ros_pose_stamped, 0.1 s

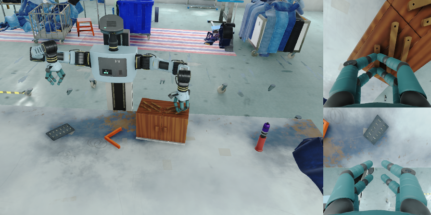R 402 -289 1061, 0 0 -100, 0 -100 0, 17, tips 18 -17 131, 19 17 131, -19 16 131, -19 -17 131. L 518 465 978, 0 0 -100, -86 -51 0, 0, tips 18 6 128, 19 -6 128, -19 -6 128, -19 5 129. Base. Camera 1777 332 1832, -83 1 -56, -2 100 5
right_pose: {position: {x: 0.4024, y: -0.2888, z: 1.0609}, orientation: {x: -1.000, y: -0.001, z: 0.000, w: 0.002}}
right_gripper: {position: 0.0174}
right_thumb: {thumb_x: 0.0182, thumb_y: -0.0168, thumb_z: 0.1310}
right_index: {index_x: 0.0186, index_y: 0.0168, index_z: 0.1309}
right_middle: {middle_x: -0.0186, middle_y: 0.0164, middle_z: 0.1309}
right_ring: {ring_x: -0.0186, ring_y: -0.0171, ring_z: 0.1310}
left_pose: {position: {x: 0.5175, y: 0.4645, z: 0.9775}, orientation: {x: -0.868, y: 0.497, z: 0.002, w: 0.001}}
left_gripper: {position: 0.0000}
left_thumb: {thumb_x: 0.0182, thumb_y: 0.0057, thumb_z: 0.1282}
left_index: {index_x: 0.0186, index_y: -0.0057, index_z: 0.1284}
left_middle: {middle_x: -0.0186, middle_y: -0.0060, middle_z: 0.1284}
left_ring: {ring_x: -0.0186, ring_y: 0.0051, ring_z: 0.1287}
base: {forward: 0.0000, left: 0.0000, turn_left: 0.000}

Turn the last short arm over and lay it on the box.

right_pose: {position: {x: 0.4025, y: -0.2889, z: 1.0609}, orientation: {x: -1.000, y: -0.001, z: 0.000, w: 0.002}}
right_gripper: {position: 0.0177}
right_thumb: {thumb_x: 0.0182, thumb_y: -0.0170, thumb_z: 0.1311}
right_index: {index_x: 0.0186, index_y: 0.0170, index_z: 0.1312}
right_middle: {middle_x: -0.0186, middle_y: 0.0171, middle_z: 0.1314}
right_ring: {ring_x: -0.0186, ring_y: -0.0172, ring_z: 0.1309}
left_pose: {position: {x: 0.5187, y: 0.4650, z: 0.9758}, orientation: {x: -0.868, y: 0.497, z: 0.002, w: 0.001}}
left_thumb: {thumb_x: 0.0184, thumb_y: -0.0151, thumb_z: 0.1144}
left_index: {index_x: 0.0186, index_y: 0.0271, index_z: 0.1037}
left_middle: {middle_x: -0.0186, middle_y: 0.0260, middle_z: 0.1043}
left_ring: {ring_x: -0.0186, ring_y: -0.0273, ring_z: 0.1037}
